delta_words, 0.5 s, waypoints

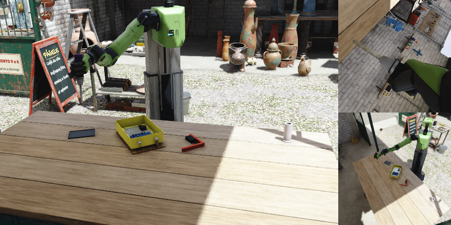R -468 381 1492, -84 9 -54, 54 8 -83, 0, tips 36 64 103, 20 35 73, 5 35 72, -8 28 65. Base. Camera 1590, -1 37 93, 100 3 0

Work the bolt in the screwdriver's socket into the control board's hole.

R right 24 near 12 ccw 2t498510493i501509478m501508478r499513482 B500500501
